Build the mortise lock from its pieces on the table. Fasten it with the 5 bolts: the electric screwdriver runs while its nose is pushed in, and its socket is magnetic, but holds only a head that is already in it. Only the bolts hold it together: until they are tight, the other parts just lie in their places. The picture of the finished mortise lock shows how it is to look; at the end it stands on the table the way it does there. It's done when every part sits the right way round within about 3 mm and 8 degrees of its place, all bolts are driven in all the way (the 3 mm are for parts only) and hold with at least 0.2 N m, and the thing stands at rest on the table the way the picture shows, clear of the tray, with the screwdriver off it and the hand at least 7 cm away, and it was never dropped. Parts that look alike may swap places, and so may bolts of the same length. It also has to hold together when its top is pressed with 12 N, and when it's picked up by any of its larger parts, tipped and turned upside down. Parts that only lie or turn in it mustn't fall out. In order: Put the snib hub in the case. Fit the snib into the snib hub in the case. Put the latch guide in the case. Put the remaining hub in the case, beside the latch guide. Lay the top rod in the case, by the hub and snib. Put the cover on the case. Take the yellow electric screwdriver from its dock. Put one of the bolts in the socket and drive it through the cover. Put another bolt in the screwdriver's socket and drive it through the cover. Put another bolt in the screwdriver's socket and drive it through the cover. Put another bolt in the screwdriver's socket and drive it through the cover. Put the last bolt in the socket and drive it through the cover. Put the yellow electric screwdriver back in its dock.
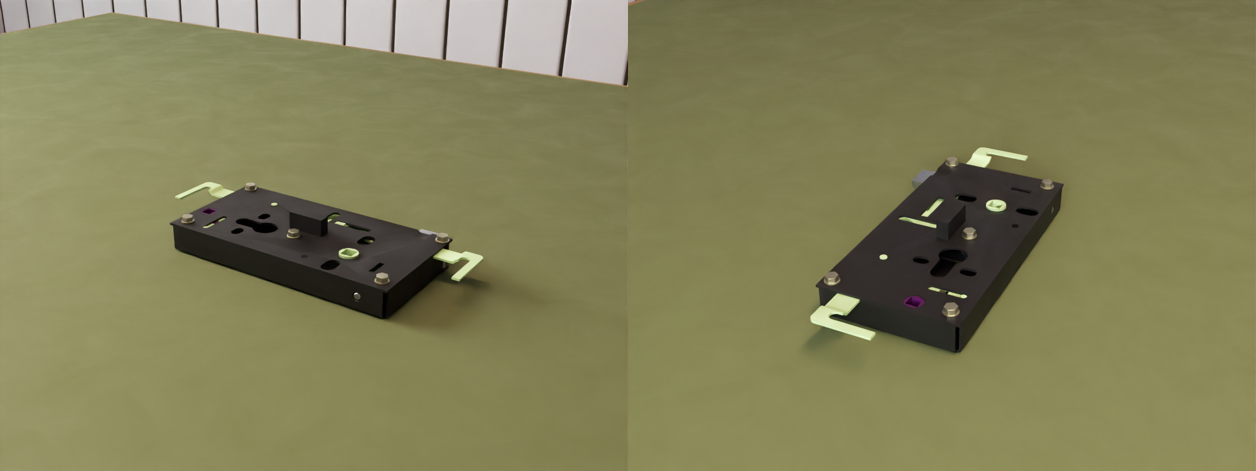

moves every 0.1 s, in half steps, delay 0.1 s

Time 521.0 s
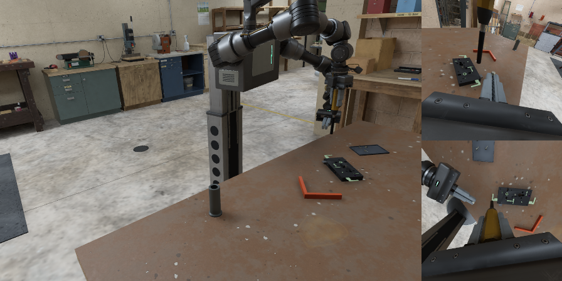C523 R627589551500600500537500407028e577500519 L624625561453525415413500549003e673577674

R487462566500502500500 L493504489
R490476545 L499502497
R496488524
hold
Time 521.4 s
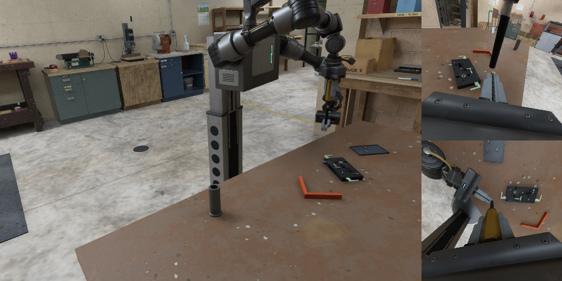C523 R625584560500600500536500407028e579497523 L623625560453525415413501548003e673577672

R500498500
hold
hold
hold
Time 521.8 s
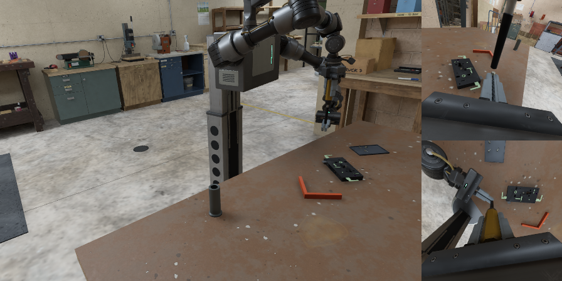C523 R625584560500600500536500407028e579497523 L623625560453525415413500548003e673577672

hold
hold
hold
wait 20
L502492501499500502500
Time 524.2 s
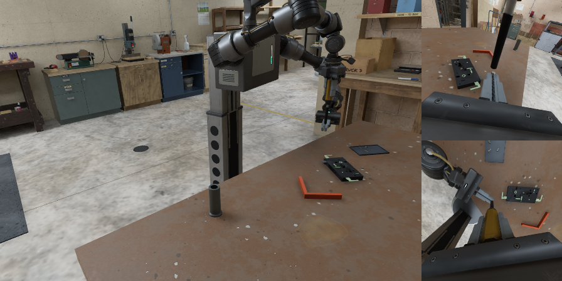C523 R625584560500600500536500407028e579497523 L623625560453525415413500548003e673577672

L504484501497500503500
L504482499
L502486501
L500488500
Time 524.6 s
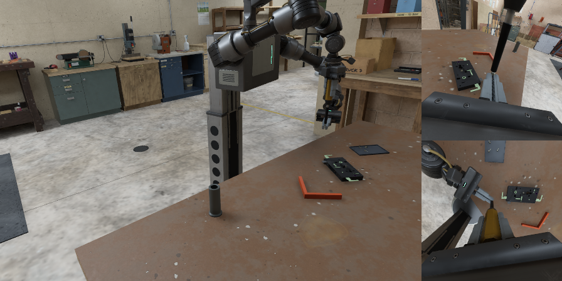C523 R625584560500600500536500407028e579497523 L624622560453523415413500548003e673576673

L500490500
hold
hold
hold
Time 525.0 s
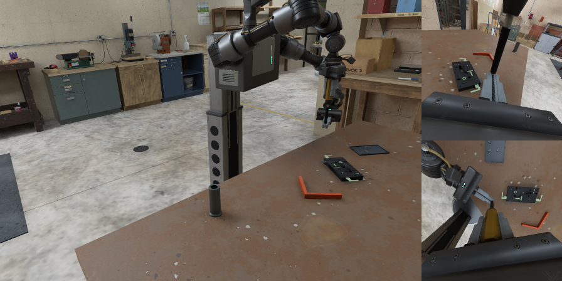C523 R625584560500600500536500407028e579496523 L624622560453524415413500548003e674576673

L500496500
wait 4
L500494500
L500492500
L500490500
L500490500
L498490499
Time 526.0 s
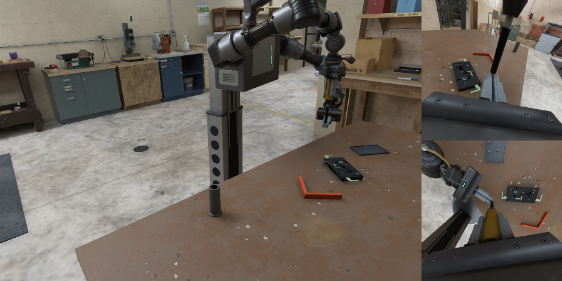C523 R625583560500600500536500407028e578496523 L624621560453524415413500548003e674575673

hold
hold
hold
L499500502
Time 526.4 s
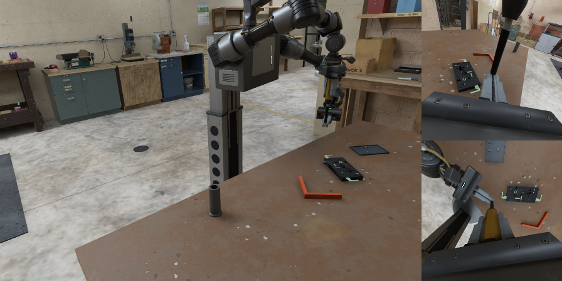C523 R625584560500600500536500407028e579496523 L624620560453524415413500549002e674575673

L500502500
L500504500
L500504500
hold
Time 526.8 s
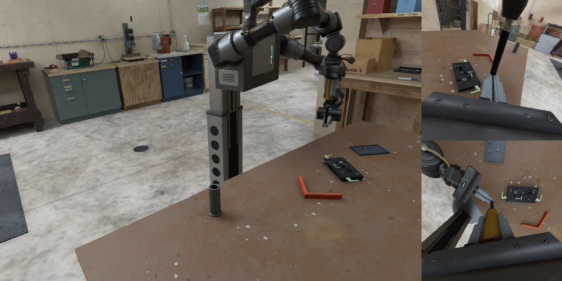C523 R625584560500600500536500407028e579496523 L624621560453523415413500549002e674575673

L499502502
hold
hold
hold
hold
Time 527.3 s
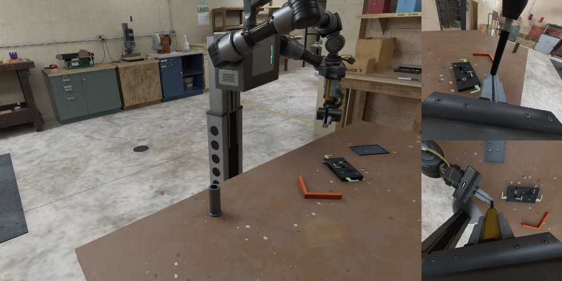C523 R625584560500600500536500407028e579497523 L624621560453523415413500548002e674576673

hold
hold
hold
hold
